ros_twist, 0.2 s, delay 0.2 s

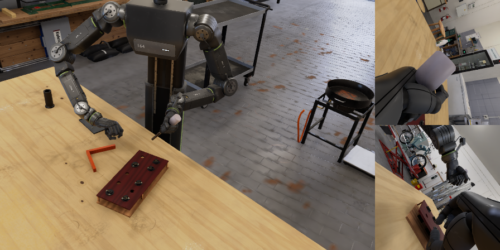R 402 -77 835, 34 53 -78, -5 84 55, 3, tips 14 28 91, 15 51 92, 5 37 62, -8 34 56, -18 32 50. L 453 134 992, 83 -50 26, -56 -71 44, 0, tips 29 -55 85, 17 -31 59, 5 -29 58, -8 -25 55, -18 -25 53. Base. Camera 1541 431 1787, -81 -14 -57, -22 97 8

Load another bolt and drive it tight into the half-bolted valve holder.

right_twist: {linear: {x: -0.080, y: -0.096, z: -0.038}, angular: {x: -0.40, y: 0.18, z: 0.53}}
right_gripper: {position: 0.003}
right_thumb: {thumb_x: 0.000, thumb_y: 0.000, thumb_z: 0.000}
right_index: {index_x: 0.000, index_y: 0.000, index_z: 0.000}
right_middle: {middle_x: 0.000, middle_y: 0.000, middle_z: 0.000}
right_ring: {ring_x: 0.000, ring_y: 0.000, ring_z: 0.000}
right_little: {little_x: 0.000, little_y: 0.000, little_z: 0.000}
left_twist: {linear: {x: -0.046, y: 0.052, z: -0.074}, angular: {x: -0.33, y: 0.16, z: 0.23}}
left_gripper: {position: 0.000}
left_thumb: {thumb_x: 0.000, thumb_y: 0.000, thumb_z: 0.000}
left_index: {index_x: 0.000, index_y: 0.000, index_z: 0.000}
left_middle: {middle_x: 0.002, middle_y: -0.005, middle_z: 0.005}
left_ring: {ring_x: 0.000, ring_y: 0.000, ring_z: 0.000}
left_little: {little_x: 0.000, little_y: 0.000, little_z: 0.000}
cmd_vel: {linear: {x: 0.000, y: 0.000}, angular: {z: 0.00}}
